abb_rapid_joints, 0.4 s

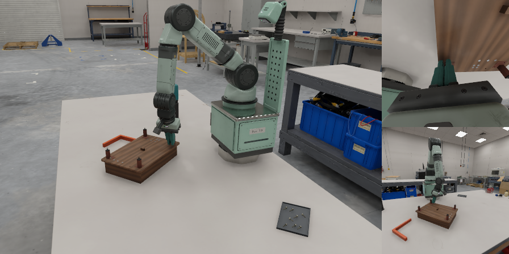R joints 3 44 6 129 134 -26 -6, 315 -69 88, -19 -25 -95, 80 -60 0, 6. Camera 673 1123 659, -33 -87 -37, -94 35 1
MoveAbsJ [2.7,44.2,6.5,128.9,133.6,-26.3,-5.8], vmax, fine, tool0;
g_MoveTo 6.1;

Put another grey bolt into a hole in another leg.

MoveAbsJ [2.3,45.2,5.9,128.7,133.0,-25.5,-5.1], vmax, fine, tool0;
g_MoveTo 0.1;
